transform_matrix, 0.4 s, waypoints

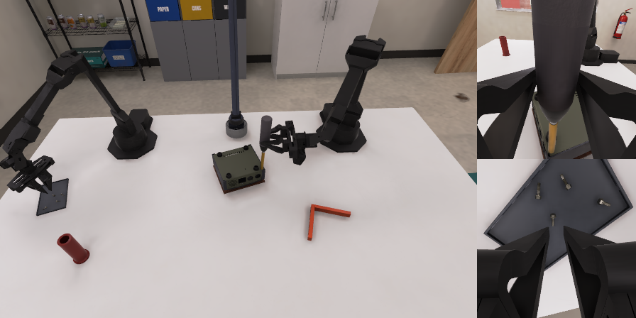R 348 -704 41, 1 0 -100, 94 -35 2, 14. L 303 91 213, -5 -99 -9, -100 5 -1, 35. Camera 974 6 810, -70 0 -71, 2 100 -2
right matrix: 0.348 0.937 0.015 0.348 0.938 -0.348 -0.005 -0.704 0.000 0.015 -1.000 0.041; gripper: 0.014
left matrix: -0.011 -0.999 -0.054 0.303 -0.088 0.054 -0.995 0.091 0.996 -0.006 -0.089 0.213; gripper: 0.035

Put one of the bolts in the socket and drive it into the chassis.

right matrix: 0.365 0.931 0.013 0.347 0.931 -0.365 -0.004 -0.704 0.001 0.013 -1.000 0.040
left matrix: -0.011 -0.999 -0.053 0.303 -0.087 0.054 -0.995 0.092 0.996 -0.006 -0.087 0.213; gripper: 0.025
